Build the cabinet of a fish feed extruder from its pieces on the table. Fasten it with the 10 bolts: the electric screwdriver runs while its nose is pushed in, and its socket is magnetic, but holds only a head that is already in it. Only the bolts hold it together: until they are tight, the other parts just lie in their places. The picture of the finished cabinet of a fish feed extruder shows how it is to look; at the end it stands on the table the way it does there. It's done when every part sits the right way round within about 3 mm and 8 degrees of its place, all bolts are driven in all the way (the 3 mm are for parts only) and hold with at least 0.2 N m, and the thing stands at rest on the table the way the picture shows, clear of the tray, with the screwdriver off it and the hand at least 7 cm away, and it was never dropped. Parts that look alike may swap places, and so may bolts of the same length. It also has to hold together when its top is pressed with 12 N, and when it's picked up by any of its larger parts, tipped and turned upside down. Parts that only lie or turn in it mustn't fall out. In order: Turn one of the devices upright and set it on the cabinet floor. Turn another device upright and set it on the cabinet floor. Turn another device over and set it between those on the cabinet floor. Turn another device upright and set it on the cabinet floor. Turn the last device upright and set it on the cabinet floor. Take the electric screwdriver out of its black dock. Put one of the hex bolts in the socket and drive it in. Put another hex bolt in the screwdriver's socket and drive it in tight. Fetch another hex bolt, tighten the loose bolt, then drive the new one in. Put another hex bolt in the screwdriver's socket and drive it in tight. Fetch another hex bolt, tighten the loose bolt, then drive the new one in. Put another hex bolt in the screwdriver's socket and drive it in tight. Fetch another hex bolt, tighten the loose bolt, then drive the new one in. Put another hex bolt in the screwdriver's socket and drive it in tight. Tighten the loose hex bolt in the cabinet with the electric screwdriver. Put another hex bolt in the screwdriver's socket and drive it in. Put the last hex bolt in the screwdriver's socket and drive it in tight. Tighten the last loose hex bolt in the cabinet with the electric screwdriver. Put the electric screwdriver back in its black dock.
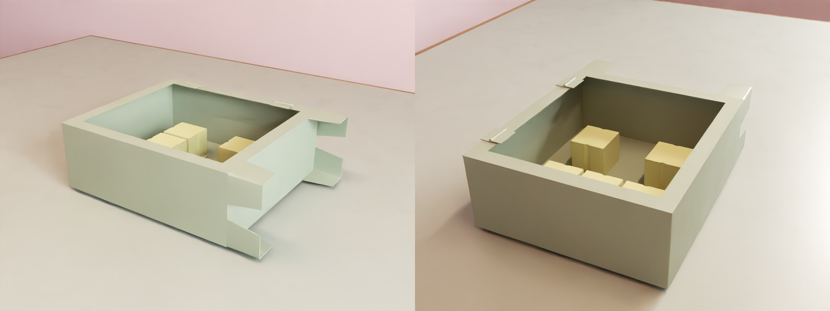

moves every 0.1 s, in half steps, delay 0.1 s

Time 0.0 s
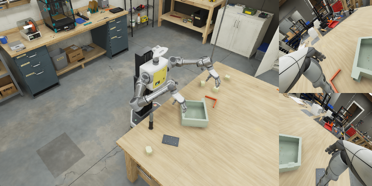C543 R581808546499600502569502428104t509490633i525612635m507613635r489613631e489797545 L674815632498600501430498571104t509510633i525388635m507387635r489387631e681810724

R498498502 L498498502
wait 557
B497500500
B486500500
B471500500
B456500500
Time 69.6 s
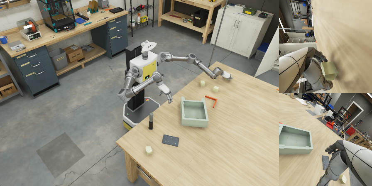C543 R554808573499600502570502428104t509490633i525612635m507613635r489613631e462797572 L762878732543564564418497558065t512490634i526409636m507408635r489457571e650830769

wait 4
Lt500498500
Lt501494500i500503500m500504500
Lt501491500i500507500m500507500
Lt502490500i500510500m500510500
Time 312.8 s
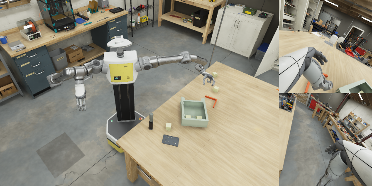C543 R398755509500600502507502400104t509490633i525612635m507613635r489613631e327746567 L679832654483548414402500519065t512490634i526409635m507409636r489457571e609760668

B456561500
B458560499
B459559499
B460557500
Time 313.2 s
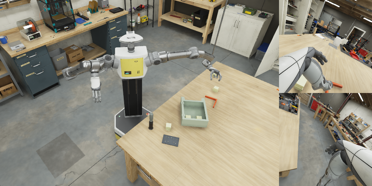C543 R421755530500600502507502400104t509490633i525612635m507613635r489613631e351746587 L703832675483548414402500519065t512490634i526409635m507409636r489457571e632760688

B462554500
B464551500
B466548500
B469545500
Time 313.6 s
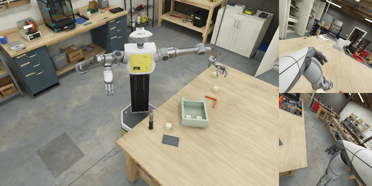C543 R442754548500600502507502400104t509490633i525612635m507613635r489613631e372746606 L724832692483548414402500520065t512490634i526409635m507409636r489457571e653759706

B472541500
B474537500
B477533500
B480529500
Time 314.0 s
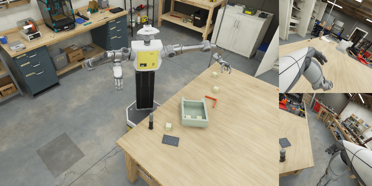C543 R459755562500600502507502400104t509490633i525612635m507613635r489613631e388746619 L740832706483548414402500519065t512490634i526409635m507409636r489457571e669759720

B483524500
B486519500
B490515500
B493510500
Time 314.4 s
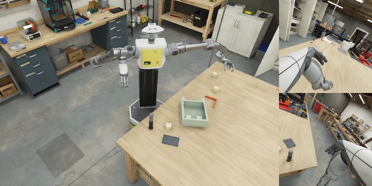C543 R468754570500600502507502400104t509490633i525612635m507613635r489613631e397746628 L750832715483548414402500520065t512490634i526408635m507409636r489457571e679759728

hold
hold
hold
hold
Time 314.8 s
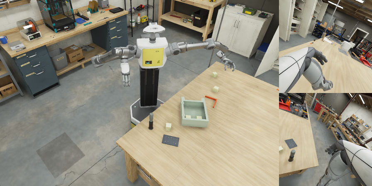C543 R470755572500600502507502400104t509490633i525612635m507613635r489613631e400746630 L752832717483548414402500520065t512490634i526409635m507409636r489457571e681759730

hold
hold
hold
hold
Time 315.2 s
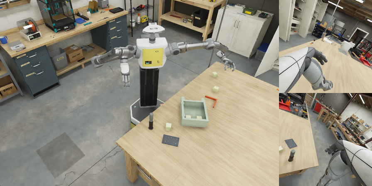C543 R470755572500600502507502400104t509490633i525612635m507613635r489613631e400746630 L752832716483548414402500520065t512490634i526409635m507409636r489457571e681760730

hold
hold
hold
hold
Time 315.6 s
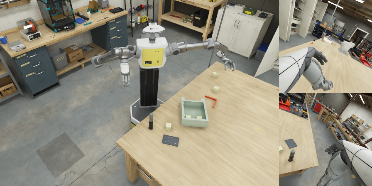C543 R470755572500600502507502400104t509490633i525612635m507613635r489613631e400746630 L752832716483548414402500519065t512490634i526409635m507409636r489457571e681760730

hold
hold
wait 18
L496498498498498502500
L494498492492496506500
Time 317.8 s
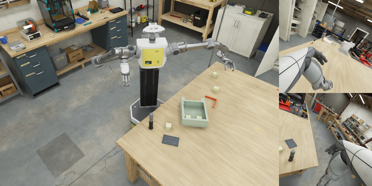C543 R470755572500600502507502400104t509490633i525612635m507613635r489613631e400746630 L752832716483548414402500519065t512490634i526409635m507409636r489457571e681760730

L493500482484492511500
L491504470477486517500
L488506455469480525500
L484506443461476530500
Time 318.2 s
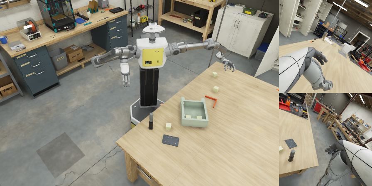C543 R470755572500600502507502400104t509490633i525612635m507613635r489613631e400746630 L751832712485538409401494514065t512490634i526409635m507409636r489457571e681759729

L483506437457474534500
L481510435456474536500
L477510437456476536500
L475510437456476536500
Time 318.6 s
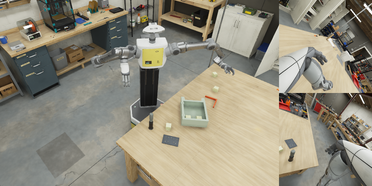C543 R470755572500600502507502400104t509490633i525612635m507613635r489613631e400746630 L749833700497508400404473500065t512490634i526408635m507409636r489457571e682758726

L475508437456478538500
L473506435456478540500
L469506433456478540500
L465506430458478540500
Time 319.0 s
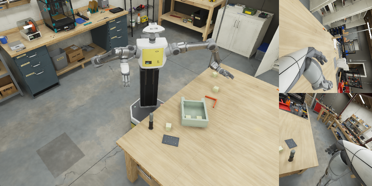C543 R470755572500600502507502400104t509490633i525612635m507613635r489613631e400746630 L745834687516478404415447498065t512490634i526408635m507409636r489457571e682757724

L463506430458480540500
L461506430458482542500
L455506428460482542500
L449502426460482542500
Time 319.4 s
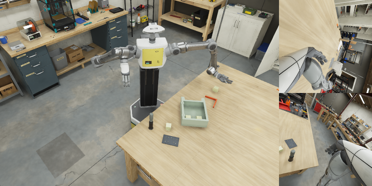C543 R470755572500600502507502400104t509490633i525612635m507613635r489613631e400746630 L740836674540459418435425506065t512490634i526408635m507409636r489457571e683757721

L445498426460482544500
L443498424460482544500
L439498421460482544500
L433500421462482546500
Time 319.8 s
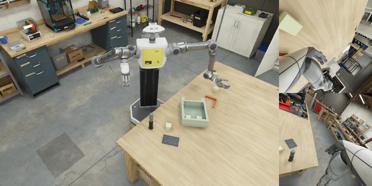C543 R470755572500600502507502400104t509490633i525612635m507613635r489613631e400746630 L731837661561455435456412520065t512490634i526408635m507409636r489457571e683756718

L429498421462484546500e503510474
Re502502498 L425496421462484546500
L421494419464484545500
L419498421468486545500
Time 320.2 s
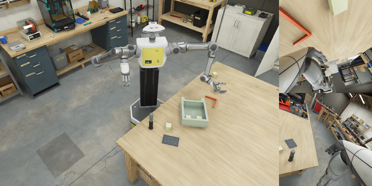C543 R470754572500600502507502400104t509490633i525612635m507613635r489613631e400745630 L717838643585466459485411543065t512490634i526409635m507409636r489457571e683758713

L419490419468486545500
L419498423468486545500
L417496425470486543500
L417496427472488541500e496540458
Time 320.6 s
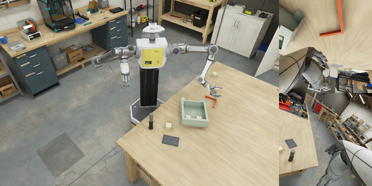C543 R470755572500600502507502400104t509490633i525612635m507613635r489613631e400746630 L700840627596488475507422562065t512490634i526408635m507409636r489457571e683765708

L415494426474490541500
L415494428474490541500
L413500432476490541500
L411500434478490539500
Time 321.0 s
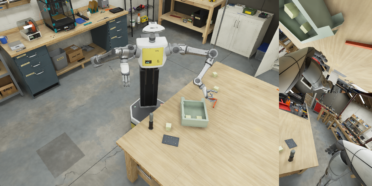C543 R470755572500600502507502400104t509490633i525612635m507613635r489613631e399745630 L682841612598513483521440577065t512490634i526408635m507409636r489457571e682774699

L409502434480492539500
L409500434480492539500e480554443
L410500438480492537500
L410500440482492537500
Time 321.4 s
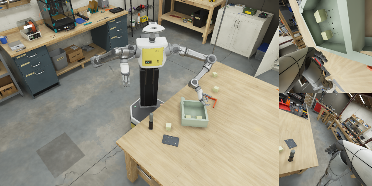C543 R470755572500600502507502400104t509490633i525612635m507613635r489613631e400746630 L663843598591538487530459586065t512490634i526408635m507409636r489457571e678785689

L408498442482494537500
L408498446484494537500e468546449
L408500450484494537500
L408500450484494537500
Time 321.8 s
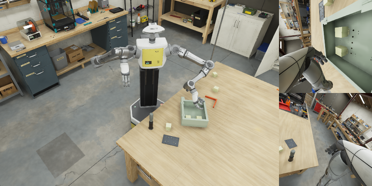C543 R470755572500600502507502400104t509490633i525612635m507613635r489613631e400746630 L643844585579560486533478592065t512490634i526408635m507409636r489457571e672796678

L406504450486494539500
L406504452486496539500e456544456
L406504456488496538500
L406502460488496538500
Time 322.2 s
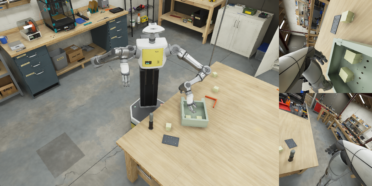C543 R470755572500600502507502400104t509490633i525612635m507613635r489613631e400746630 L623845574561578482532496595065t512490634i526408635m507409636r489457571e664806669

L405506462488496538500
L405512462488498540500
L407520464490498540500
L407526470492498538500e443546482
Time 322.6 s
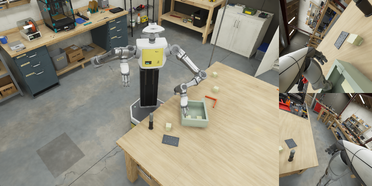C543 R470755572500600502507502400104t509490633i525612635m507613635r489613631e400746630 L601847565538590478528511595065t512490634i526408635m507409636r489457571e653816662

L405530476492500538500
L407534480492500538500
L415534482493500536500
L425530485495500532500
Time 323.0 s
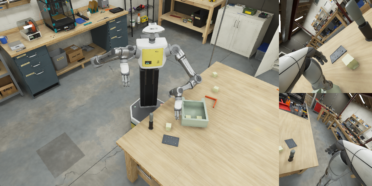C543 R470755572500600502507502400104t509490633i525612635m507613635r489613631e400746630 L581853559513596474522522595065t512490634i526408635m507409636r489457571e641826660

L440524488495500526500
L460518492497500518500e474518499
L478510497498502510500
hold
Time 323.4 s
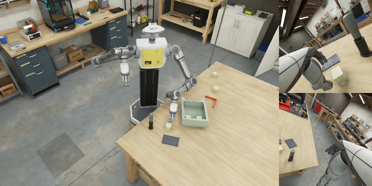C543 R470755572500600502507502400104t509490633i525612635m507613635r489613631e400746630 L567858555496596472517528594065t512490634i526408635m507409636r489457571e632833660

hold
hold
hold
hold
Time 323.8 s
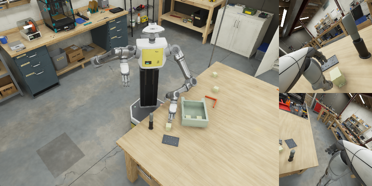C543 R470755572500600502507502400104t509490633i525612635m507613635r489613631e400746630 L566859555494596472518529594065t512490634i526408635m507409636r489457571e631833660

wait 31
L500502498
L500510496
L498524492
L496538490500502500500
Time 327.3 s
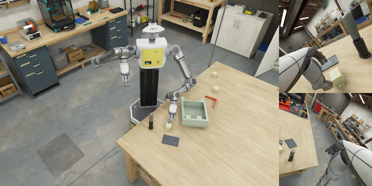C543 R470755572500600502507502400104t509490633i525612635m507613635r489613631e400746630 L565860554494596472518529594065t512490634i526408635m507409636r489457571e631833660

L493546488
L492552490
L492550492
L494544492
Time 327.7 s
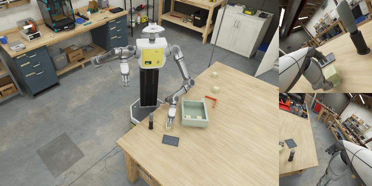C543 R470755572500600502507502400104t509490633i525612635m507613635r489613631e400746630 L564870552494596472519529594065t512490634i526408635m507409636r489457571e627836660

L494532494
L498518498
L500506500
hold
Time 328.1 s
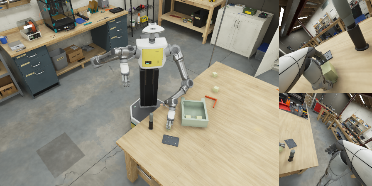C543 R470755572500600502507502400104t509490633i525612635m507613635r489613631e400746630 L563876550494596472519529594065t512490634i526408635m507409636r489457571e623838661

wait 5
Lt501497500i500503500m500503500
Lt501493500i500506500m500506500
Lt502491500i500509500m500509500
Lt502490500i500510500m500510500
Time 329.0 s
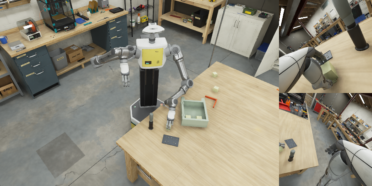C543 R470755572501600502507502400104t509490633i525612635m507613635r489613631e400746630 L563876550493596472519529594056t513485634i526413636m507413636r489457571e623838661

Lt502490500i500511500m500511500
Lt500498500i499502500m500502499
Lt501481496i499508498m500508496r500500498
Lt503465490i498515496m499515494r500500497
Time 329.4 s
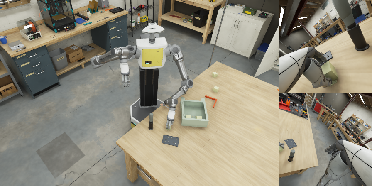C543 R470755572501600502507502400104t509490633i525612635m507613635r489613631e400746630 L563876550493596472519529594047t513482634i526419636m507419636r489457571e623838661

Lt504459486i498519495m499519493r500500497
Lt504460487r500500497
Lt504459486i498522495m499522493r500500497
Lt504459485r500500497
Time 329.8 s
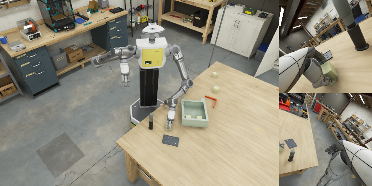C543 R470755572500600502507502400104t509490633i525612635m507613635r489613631e400746630 L563876550494596472519529594043t514479634i526420635m507419635r489457567e623838661

Lt504459485r500499497
Lt504458485m500521493r500499497
Lt504458485r500499497
Lt504458485
Lt504458485r500499498
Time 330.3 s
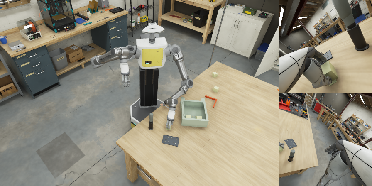C543 R470755572501600502507502400104t509490633i525612635m507613635r489613631e400746630 L563876550494596472519529594043t514479634i526420635m507420635r489455562e623838660

Lt504458485
Lt504458485r500498499
Lt504458485
Lt504458485
L502500502t504458485
Lt504458485
Lt504458485
Lt504458485
Lt504458485
Lt504458485
Lt504458485
Lt504458485
Lt504458485
Lt504458485
Lt504458485
Lt504458485
Lt504458485
Lt504458485
Lt504458485
Lt504458485
Lt504458485
Lt504458485
Lt504458485
Lt504458485
Lt504458485
L502490502t504458485
L504478502t504458485
L514458503498500500500t504458485
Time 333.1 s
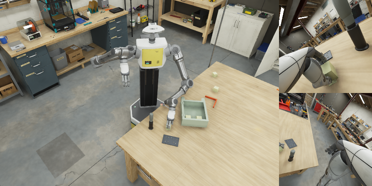C543 R470755572501600502507502400104t509490633i525612635m507613635r489613631e400746630 L563876550494596472519529594043t514479634i526421635m507420635r489453560e623838661

L526440505498500500500t504458485e536476491
L538422506496500500500t504458485m499521494
L548414506t504458485
L554410506498498500500t504458485
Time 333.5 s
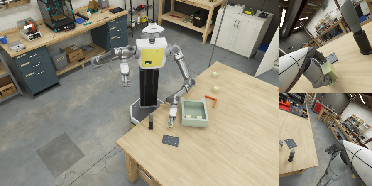C543 R470755572501600502507502400104t509490633i525612635m507613635r489613631e400746630 L567865551494595470519530593043t514479634i526421635m507420635r489453560e630834660

L560410508498498500500t504458485e558454496
L566418513498498500500t504458485
L573428517498498500500t504458485
L581448521498498500500t504458485
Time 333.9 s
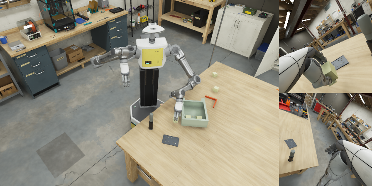C543 R470755572501600502507502400104t509490633i525612635m507613635r489613631e400746630 L579847552494595469517532593043t514479634i526421635m508420636r489453560e642826660

L589464528498498500500t504458485e564460539
L593480534t504458485
L594490540500498500500t504458485
L594498546502496500500t504458485
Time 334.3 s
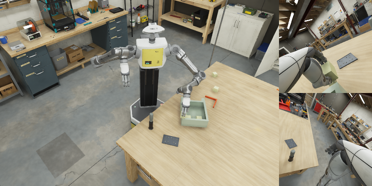C543 R470755572501600502507502400104t509490633i525612635m507613635r489613631e400746630 L597840557495594467516533593043t514479634i526421635m508420636r489453560e655818669

L594502550504496500500t504458485
L588504552504496500500t504458485
L580506553504496500500t504458485
L564508547504496500500t504458485i498520495
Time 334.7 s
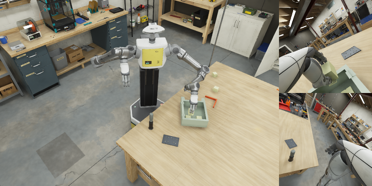C543 R470755572501600502507502400104t509490633i525612635m507613635r489613631e400746630 L616840567495595469514532594043t514479634i526421635m508420636r489453560e666811683

L548512538504496500500t504458485e524474539
L529514525t504458485
L515512515502498500500t504458485
L506508508t504458485
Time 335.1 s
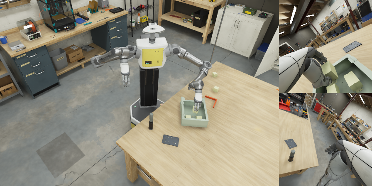C543 R470755572500600502507502400104t509490633i525612635m507613635r489613631e400746630 L627843574495596471512530595042t514479634i527421635m508420636r489453560e672806693

L500502504t504458485
Lt504458485m498520493
Lt504458485
Lt504458485
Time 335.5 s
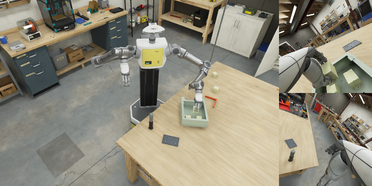C543 R470755572500600502507502400104t509490633i525612635m507613635r489613631e400746630 L628844575495596471511529595043t514479634i527421635m508420636r489453560e672806694

Lt504458485
Lt504458485
Lt504458485
Lt504458485
Lt504458485
Lt504458485
Lt504458485
Lt504458485
Lt504458485
Lt504458485
Lt504458485
Lt504458485
Lt504458485
Lt504458485
Lt504458485
Lt504458485
Lt504458485
Lt504458485
Lt504458485i497520495
Lt504458485
Lt504458484
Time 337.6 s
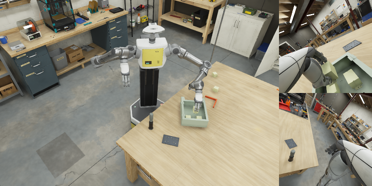C543 R470755572500600502507502400104t509490633i525612635m507613635r489613631e400746630 L627844575495596471511529595043t514479634i526421635m507420635r489453560e672806694

Lt504458484
Lt504458484
Lt504458485
Lt504458485
Lt504458484
Lt504458485
Lt504458485
Lt504458485
Lt504459485
Lt504459485
Lt503459485
Lt503459485
Lt503458485
Lt503458485
Lt503459485
Lt503459485
Lt503459485
Lt503459485
Lt503458485
Lt503458485
Lt503459485
Lt503459485
Lt503459485
Lt503459485
Lt503459485
Lt503459485
Lt503459485
Lt503459485
Lt503459485
Lt503459485
Lt503459485
Lt503459485
Lt502459485
L500500502t502459485
L498506500502498498500t502459485
L496518500504498498500t502459485
L494532498506496498500t502459485
